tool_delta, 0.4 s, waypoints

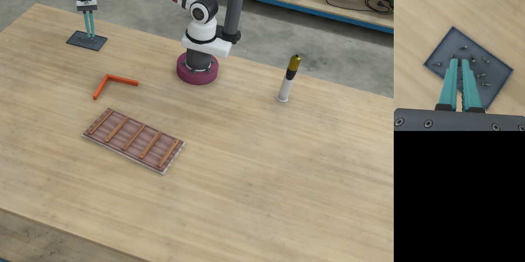R -367 989 1387, 14 86 -49, -96 0 -27, 6. Camera 1781, 7 75 66, 100 -9 0

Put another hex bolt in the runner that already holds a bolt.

R649478546511467472494
